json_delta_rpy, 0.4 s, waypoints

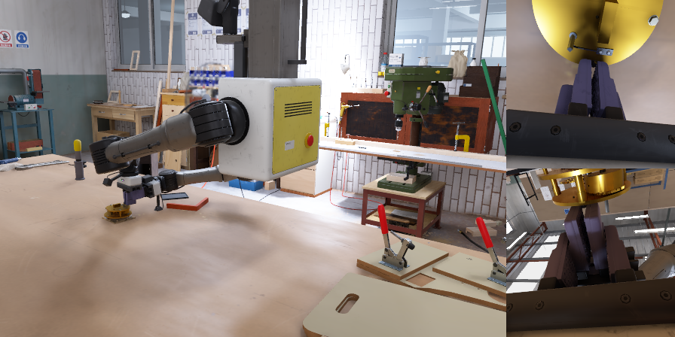R 605 45 84, 16 98 -14, -99 16 0, 31. L 606 53 57, 0 1 -100, 99 -15 0, 4. Base. Camera -716 1106 557, 56 -80 -22, -81 -58 1

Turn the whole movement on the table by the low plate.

{"right": {"position": {"x": -1.9, "y": -0.8, "z": 0.0}, "rotation": {"roll": -0.2, "pitch": 0.1, "yaw": 0.2}, "grip": 0.00}, "left": {"position": {"x": -1.2, "y": 0.3, "z": -17.0}, "rotation": {"roll": -0.4, "pitch": 0.1, "yaw": -0.1}, "grip": 0.00}}
